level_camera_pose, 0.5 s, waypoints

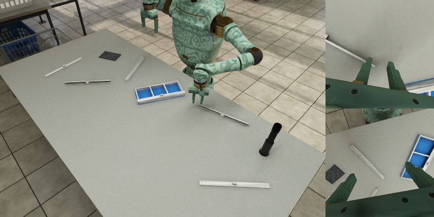R -88 642 1397, 0 100 0, 69 0 -73, 110. L 194 895 976, 0 100 0, -97 -1 24, 34. Base. Camera 965, -1 70 72, 100 1 0
R478660599500600500569500427110 L548724494500600500403499524034 B500500500

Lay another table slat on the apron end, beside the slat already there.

L581726478500600500415500553034
